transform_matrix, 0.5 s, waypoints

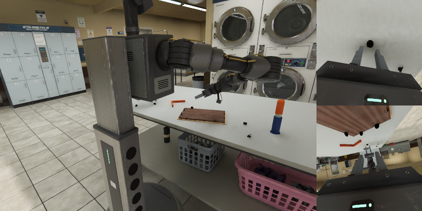R 500 -109 157, 0 87 -50, -100 0 0, 34. L 551 368 36, 0 0 -100, -98 19 0, 34. Base. Camera -520 -654 492, 70 63 -32, 66 -75 -5
right matrix: 0.000 -1.000 0.004 0.500 -0.499 0.004 0.867 -0.109 -0.867 -0.002 -0.499 0.157; gripper: 0.034
left matrix: -0.189 -0.982 -0.004 0.551 -0.982 0.189 0.000 0.368 0.001 0.004 -1.000 0.036; gripper: 0.034
base: 0.000 0.000 0.000

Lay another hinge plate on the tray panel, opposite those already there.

right matrix: 0.000 -1.000 0.004 0.500 -0.498 0.004 0.867 -0.109 -0.867 -0.002 -0.498 0.157
left matrix: -0.180 -0.984 0.004 0.552 -0.984 0.180 0.004 0.368 -0.005 -0.003 -1.000 0.013
